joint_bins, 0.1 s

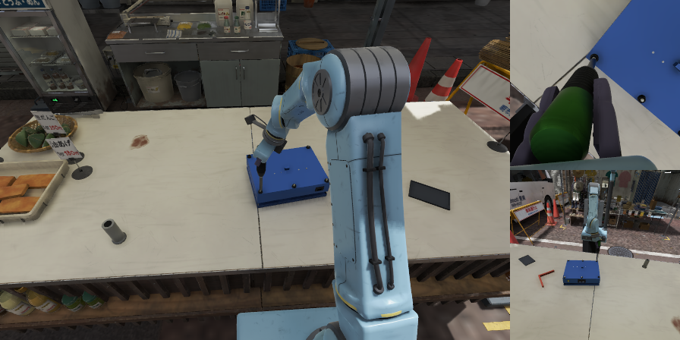R joints -6 33 2 101 15 42 96, 602 121 260, 17 30 -94, 87 -49 0, 31. Torso joints 568. Base. Camera 19 180 796, 69 -4 -72, -6 -100 0

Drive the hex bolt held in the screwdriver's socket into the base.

128 128 128 127 128 129 128 0 127 128 128 128
